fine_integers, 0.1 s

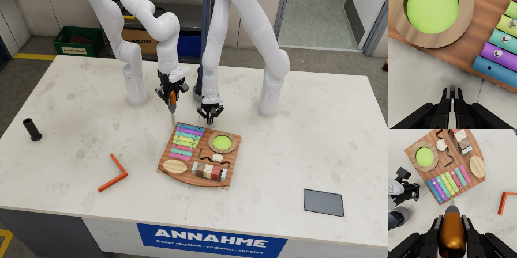R 302 -99 259, 2 3 -100, 76 -64 0, 34. L 191 55 29, 18 5 -98, 24 -97 0, 4. Camera 1191 87 1103, -65 -7 -75, -11 99 0
30234,-9886,25883,-28347,-13171,-430,3406,19105,5461,2911,-30798,-3822,-2952,384

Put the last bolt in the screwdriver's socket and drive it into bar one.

30237,-9888,25977,-28339,-13162,-422,0,19104,5464,4911,-30827,-3831,-2961,0
